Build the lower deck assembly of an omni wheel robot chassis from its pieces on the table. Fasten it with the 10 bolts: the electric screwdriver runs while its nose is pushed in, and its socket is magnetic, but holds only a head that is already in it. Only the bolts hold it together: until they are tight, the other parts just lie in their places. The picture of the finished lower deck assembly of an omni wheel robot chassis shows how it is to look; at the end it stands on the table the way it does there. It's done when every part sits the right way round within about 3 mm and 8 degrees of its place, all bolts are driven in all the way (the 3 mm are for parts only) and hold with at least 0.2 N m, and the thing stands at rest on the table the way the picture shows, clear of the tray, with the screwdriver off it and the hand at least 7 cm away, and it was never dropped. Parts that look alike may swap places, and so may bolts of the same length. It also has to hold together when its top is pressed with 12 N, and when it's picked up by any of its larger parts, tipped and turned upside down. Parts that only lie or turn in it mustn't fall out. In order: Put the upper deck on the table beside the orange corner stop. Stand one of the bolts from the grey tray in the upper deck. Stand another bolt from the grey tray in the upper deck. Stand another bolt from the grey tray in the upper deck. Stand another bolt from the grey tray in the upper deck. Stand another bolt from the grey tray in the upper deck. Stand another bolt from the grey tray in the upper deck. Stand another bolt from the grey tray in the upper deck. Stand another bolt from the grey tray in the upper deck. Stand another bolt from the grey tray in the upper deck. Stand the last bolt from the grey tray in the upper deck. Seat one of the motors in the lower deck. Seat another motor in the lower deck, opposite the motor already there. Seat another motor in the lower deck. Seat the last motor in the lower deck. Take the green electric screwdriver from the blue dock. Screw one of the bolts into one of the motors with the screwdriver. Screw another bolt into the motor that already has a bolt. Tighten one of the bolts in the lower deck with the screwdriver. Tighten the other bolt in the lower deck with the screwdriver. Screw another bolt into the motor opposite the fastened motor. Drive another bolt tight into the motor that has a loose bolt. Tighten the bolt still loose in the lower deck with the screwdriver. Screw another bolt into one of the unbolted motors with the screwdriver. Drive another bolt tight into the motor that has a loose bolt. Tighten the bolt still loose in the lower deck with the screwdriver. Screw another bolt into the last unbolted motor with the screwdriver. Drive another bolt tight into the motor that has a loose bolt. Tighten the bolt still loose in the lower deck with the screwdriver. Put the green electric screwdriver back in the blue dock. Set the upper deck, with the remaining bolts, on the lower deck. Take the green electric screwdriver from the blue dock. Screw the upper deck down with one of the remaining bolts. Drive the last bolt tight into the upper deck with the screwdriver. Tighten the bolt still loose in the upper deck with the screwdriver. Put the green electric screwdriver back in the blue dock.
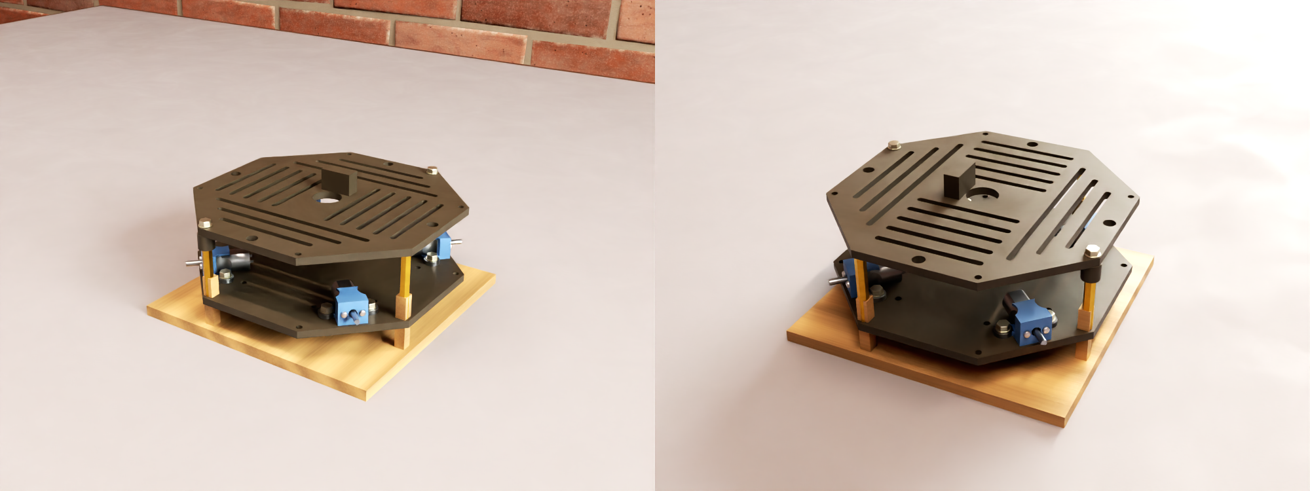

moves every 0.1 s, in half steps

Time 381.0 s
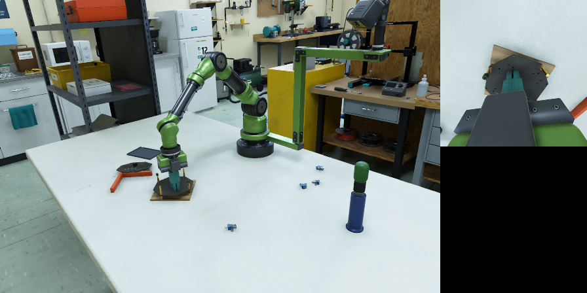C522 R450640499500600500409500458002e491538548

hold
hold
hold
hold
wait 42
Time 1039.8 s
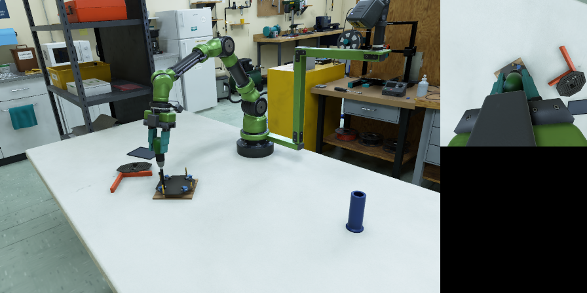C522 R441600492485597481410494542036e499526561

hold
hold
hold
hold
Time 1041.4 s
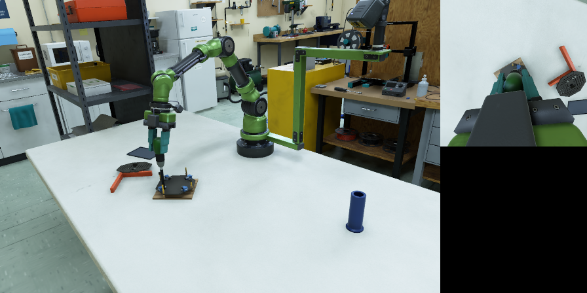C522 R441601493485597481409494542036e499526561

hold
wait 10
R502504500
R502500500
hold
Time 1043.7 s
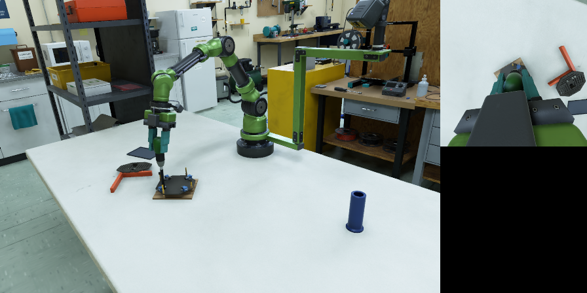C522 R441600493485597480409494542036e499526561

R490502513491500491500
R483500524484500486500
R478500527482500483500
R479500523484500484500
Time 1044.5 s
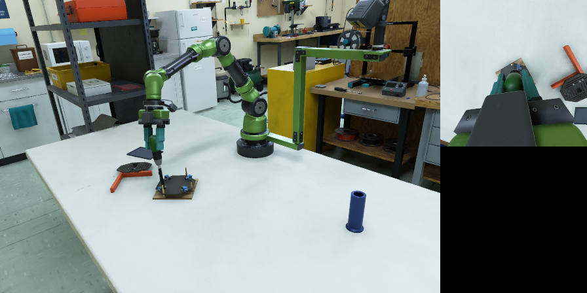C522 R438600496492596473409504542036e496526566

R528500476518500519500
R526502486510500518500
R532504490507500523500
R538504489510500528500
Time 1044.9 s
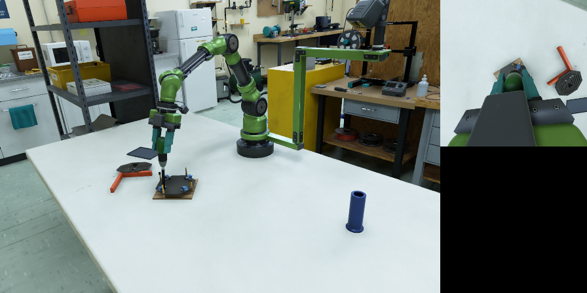C522 R445600492475595481411485542036e503524562

R540508487510500530500
R538510487510498528500
R538514489510498528500
R536512491511500526500
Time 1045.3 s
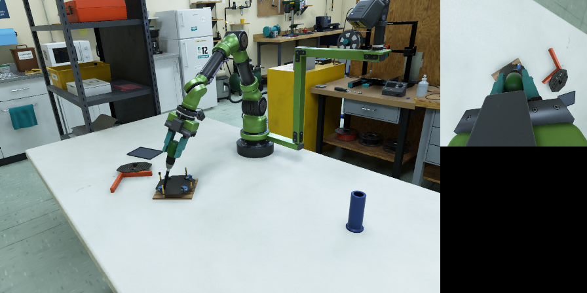C522 R453603489455588489416462539036e512522559

R523506493508500517500
R508496497
R496488501499500496500
R490482503497500492500
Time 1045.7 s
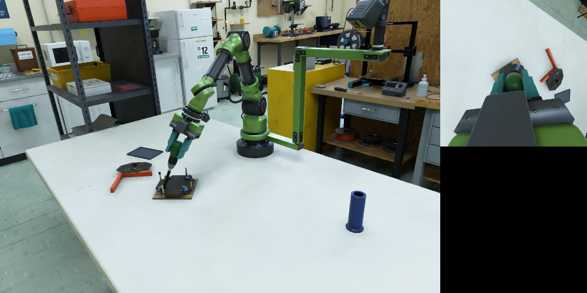C522 R454602489452587490417459539036e514521558

R492486501497500494500
hold
hold
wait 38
R500496502
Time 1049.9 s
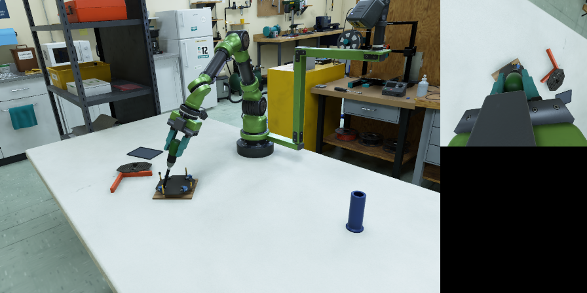C522 R454601489454588489416461539036e514521559

R488486510498504500500
R475476523494508497500
R456476540491514495500
R440482556487522492500
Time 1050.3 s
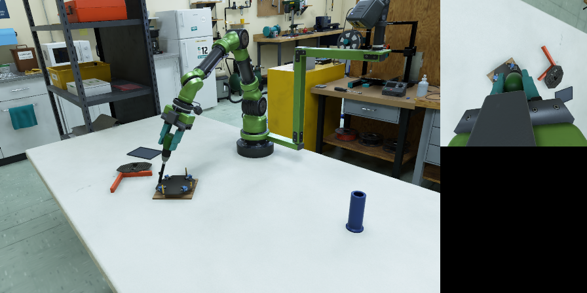C522 R447597496456589488419466548036e513520563

R428486565483526490500
R426488566484526488500
R424488566484526488500
R422490568483528490500
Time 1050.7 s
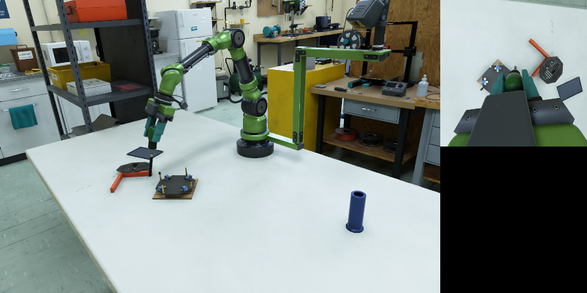C522 R431595510462591485428481567036e509520568

R423490572485528490500
R425488572486528488500
R427490573486528488500
R427492573486528488500
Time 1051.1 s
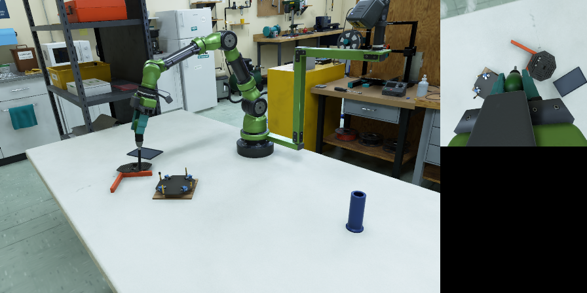C522 R415593526466592482443495582036e502521571

R427496573486528488500
R429496573486528488500
R429498571488528488500
R430498569488526488500
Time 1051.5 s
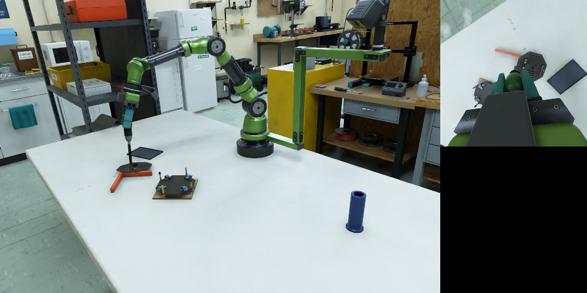C522 R400592542471593479461509592036e492526574

R439502562490522488500
R450506552493518491500
R467516534497510495500
R479524521
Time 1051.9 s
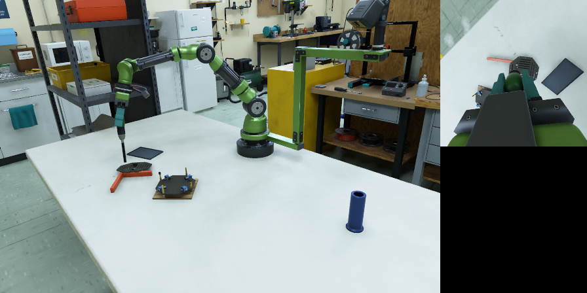C522 R390595552474594477471515595036e482532577

R491516509
R498504502
hold
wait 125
R500500500
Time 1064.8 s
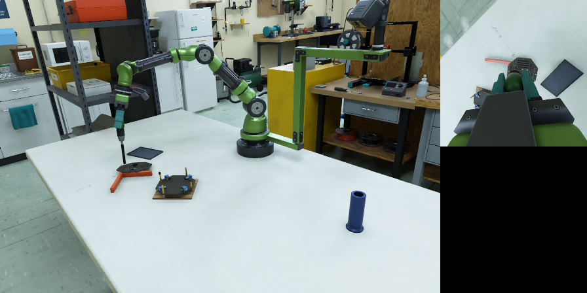C522 R390596552474594477471515595036e481533577

R500506498
R503516496
R503516494
R502508498
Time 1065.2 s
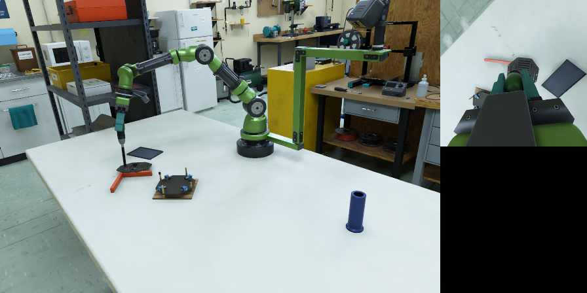C522 R390599551474594477471515595036e480533577

hold
hold
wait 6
R500502498
R500508498
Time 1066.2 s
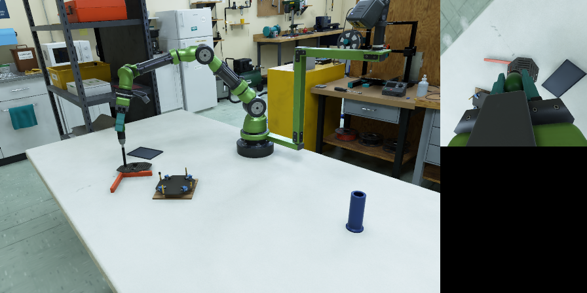C522 R390599552474594477471515595036e481533577

R500510498
hold
hold
R500498500
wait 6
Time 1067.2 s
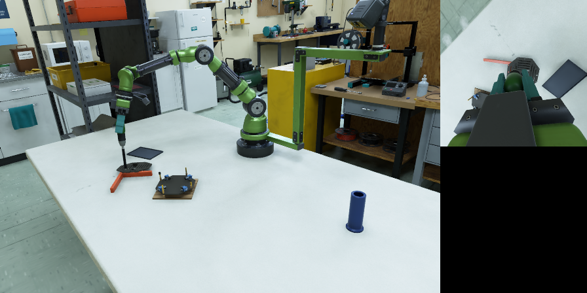C522 R390601551474594477471515595036e480533577

R500502500
R500510498
R500516498
hold
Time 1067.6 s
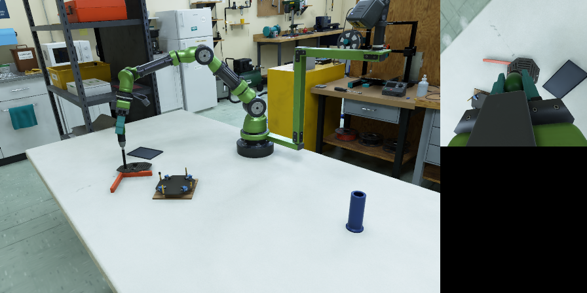C522 R390602551474594477471515595036e480533577

R500510498
hold
hold
hold
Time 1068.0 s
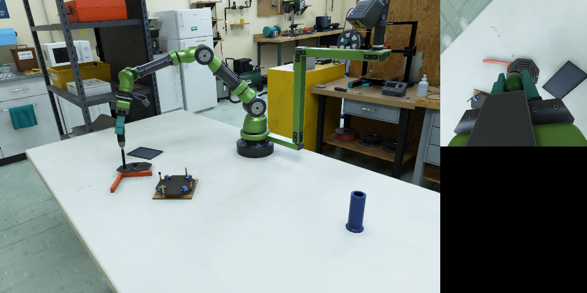C522 R389602551473594477471515595036e480533576

hold
hold
hold
hold
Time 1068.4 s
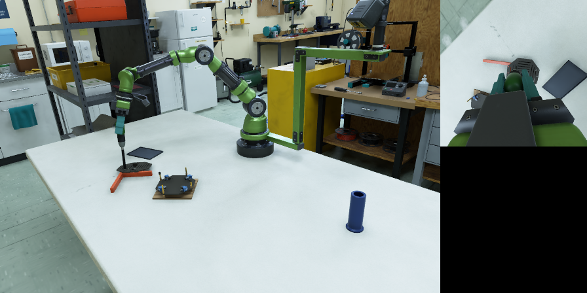C522 R389602551473594477471515595036e480533576

R504504499
R504488501
R501470504
R499466506
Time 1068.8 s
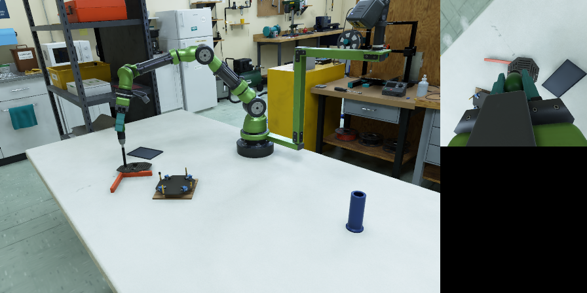C522 R390598552474594477471515595036e481533577

R499480504
hold
hold
hold
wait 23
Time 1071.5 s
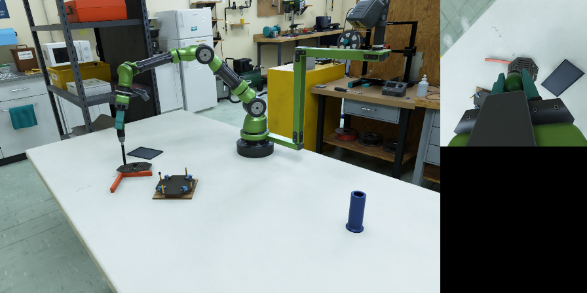C522 R390597552474594477471515595036e481533577

R500502500
R500514498
R500524498
R500520498
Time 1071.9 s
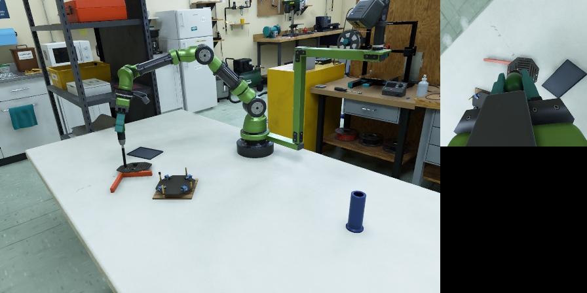C522 R390600552474594477471515595036e480533577

hold
hold
hold
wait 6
R500506498
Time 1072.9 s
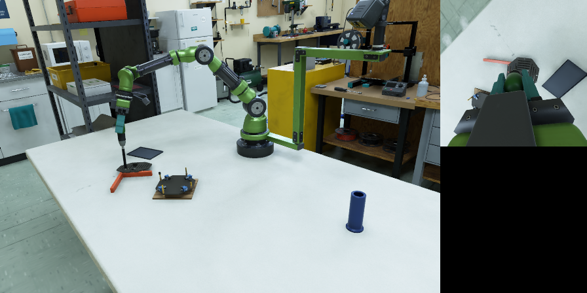C522 R390601551474594477471515595036e480533577

R500514498
R501514496
hold
hold
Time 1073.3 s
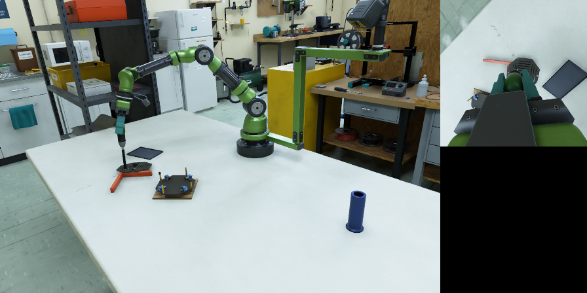C522 R390602551474594477471515595036e480534576

hold
hold
hold
hold
